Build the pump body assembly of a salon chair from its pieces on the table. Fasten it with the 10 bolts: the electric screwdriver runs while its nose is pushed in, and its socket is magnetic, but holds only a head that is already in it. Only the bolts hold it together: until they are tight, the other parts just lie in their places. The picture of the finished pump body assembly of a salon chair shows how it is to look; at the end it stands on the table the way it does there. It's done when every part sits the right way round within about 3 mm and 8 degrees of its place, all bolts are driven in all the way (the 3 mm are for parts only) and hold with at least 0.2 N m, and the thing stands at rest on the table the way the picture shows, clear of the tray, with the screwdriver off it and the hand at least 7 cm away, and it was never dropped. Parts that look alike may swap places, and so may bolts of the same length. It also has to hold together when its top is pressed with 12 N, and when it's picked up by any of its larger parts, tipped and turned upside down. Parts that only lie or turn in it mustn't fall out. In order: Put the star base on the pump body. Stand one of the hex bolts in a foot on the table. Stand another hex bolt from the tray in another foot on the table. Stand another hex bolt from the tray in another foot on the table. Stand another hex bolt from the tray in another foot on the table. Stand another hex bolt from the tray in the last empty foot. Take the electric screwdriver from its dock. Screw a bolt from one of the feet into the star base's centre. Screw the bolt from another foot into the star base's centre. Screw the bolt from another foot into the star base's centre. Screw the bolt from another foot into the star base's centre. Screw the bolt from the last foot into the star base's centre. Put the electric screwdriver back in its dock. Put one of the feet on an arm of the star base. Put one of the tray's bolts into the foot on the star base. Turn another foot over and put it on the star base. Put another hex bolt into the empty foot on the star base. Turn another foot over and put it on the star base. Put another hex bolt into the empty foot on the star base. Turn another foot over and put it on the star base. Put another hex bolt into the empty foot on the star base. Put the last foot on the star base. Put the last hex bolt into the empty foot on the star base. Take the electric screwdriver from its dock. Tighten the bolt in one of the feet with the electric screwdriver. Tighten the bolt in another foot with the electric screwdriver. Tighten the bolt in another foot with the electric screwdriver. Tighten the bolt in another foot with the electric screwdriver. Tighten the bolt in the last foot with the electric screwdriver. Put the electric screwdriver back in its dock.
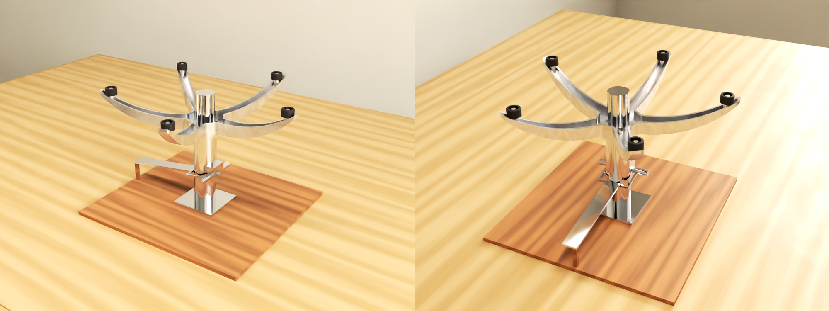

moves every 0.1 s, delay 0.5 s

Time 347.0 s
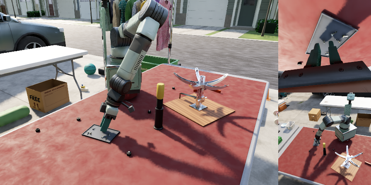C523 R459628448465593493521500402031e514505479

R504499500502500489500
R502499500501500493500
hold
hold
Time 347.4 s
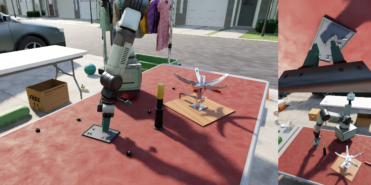C523 R462627449486599497521500402034e495496476

hold
hold
hold
hold
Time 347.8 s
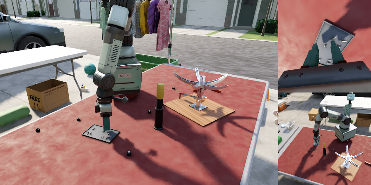C523 R463627449500600500521500402034e483493475

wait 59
R500501500500500500495
R500502501
R500503501
R501504500500500500495
R501505499
R500505500500501500495
R500505500
R500505500500501500495
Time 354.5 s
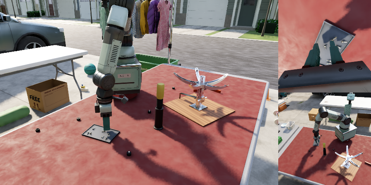C523 R463627449500600500521500402029e482494475

R500505500
R500504500
R500504499
R500505499
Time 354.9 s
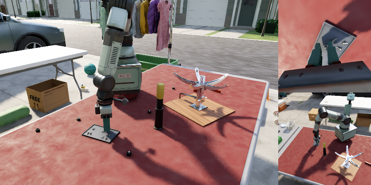C523 R463629449500600500520500402019e482495474

R500505500
R500504500500500500503
R500503500
R500500500500500500497
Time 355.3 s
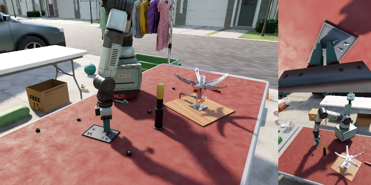C523 R463631450500600500520500402014e482497473

hold
hold
hold
hold
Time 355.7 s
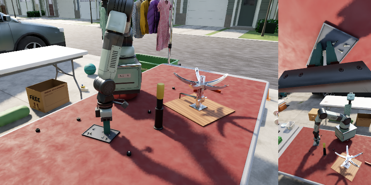C523 R463633449500600500520500402015e481498473

hold
hold
hold
R500500500500500500488
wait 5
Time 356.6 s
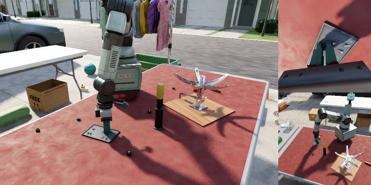C523 R463633449500600500520500402012e481498473

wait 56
R500497500
R500493500
R497488501501500498500
R494486503502500496500
R490484506504501493500
R486483509506502491500
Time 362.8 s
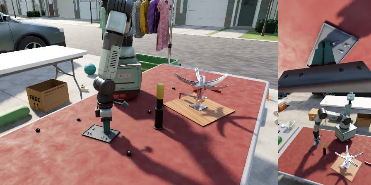C523 R463633449500600500520500402006e481498473

R481483511508503487500
R478484514509504485500
R477485515508504483500
R476485516507504482500
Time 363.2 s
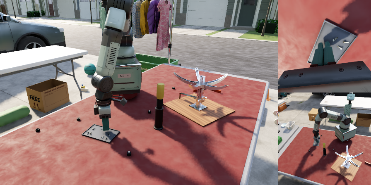C523 R462629450502600501520501402006e480495474

R478487516506504482500
R480490517505503482500
R481492517504503481500
R481493517503504481500
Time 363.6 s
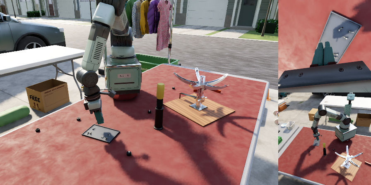C523 R455622454519598511516508402006e470492476

R482494517502505481500
R483496516501505482500
R483497517500504481500
R484499517499504481500
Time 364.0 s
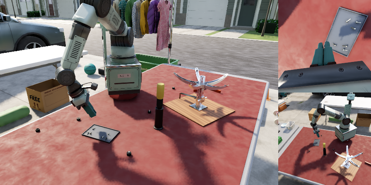C523 R446616461543588518514513402006e453495477

R485500517498505481500
R485501516498506482500
R485502517497506482500
R486504518496506482500
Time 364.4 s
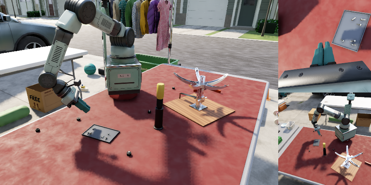C523 R438614468566573518511513402006e436502481

R488506517496506484500
R489508514496505486500
R491511511496504489500
R494515508497503492500
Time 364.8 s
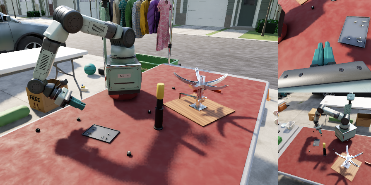C523 R431614475584553511508509401006e420512486

R497516504498502495500
R499516502
R499512501500500500500
R500509500
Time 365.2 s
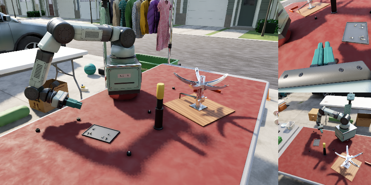C523 R426616481595532502501503400006e408526494

hold
R500502500
hold
hold
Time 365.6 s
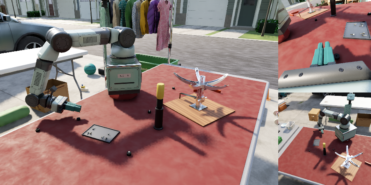C523 R424622484597524498498500400006e403536498

hold
hold
hold
hold
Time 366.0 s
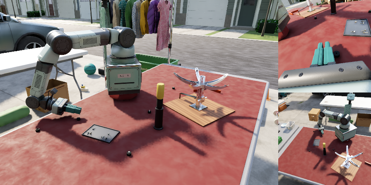C523 R424624484597525498498500400006e403538498

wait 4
R500500499
R500499498
R500499496
R500499495
R500500494
R500500494
R499500494
R499500494
R500500494
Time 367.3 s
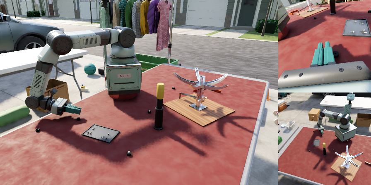C523 R424624483597525498498500400006e404538497

R500499494
R500499494
R500500495
R500501496
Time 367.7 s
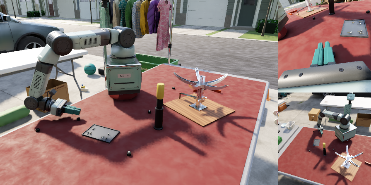C523 R424624480597525498498500400006e404539497

R500501497
R500502497
R501502498
R501503499
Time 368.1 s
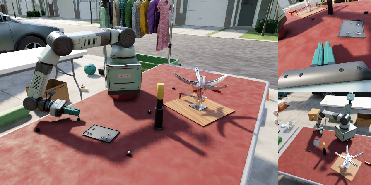C523 R424624478597525498498500400006e405539496

R501504500
R500504501
R499503501
R499503500
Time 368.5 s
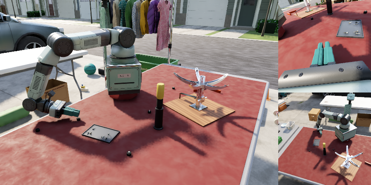C523 R424625476597525498498500400006e405540496

R500503500
R500503500
R500500500
hold
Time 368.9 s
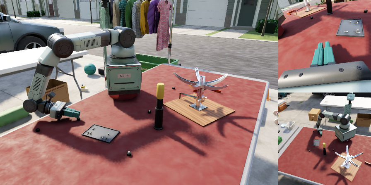C523 R424626476597525498498500400006e405541496

hold
hold
hold
hold
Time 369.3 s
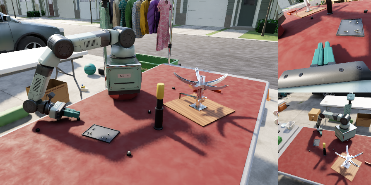C523 R424626476597524498498500400006e405542496

hold
R501500500
hold
R501501500
R500501499
hold
R499501499
R499501500
hold
R500500501
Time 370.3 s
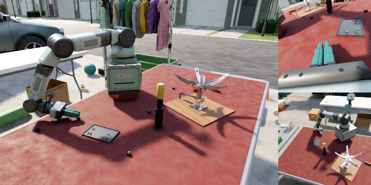C523 R424626477597525498498500400006e405542496

R500500501
R501501501
hold
hold
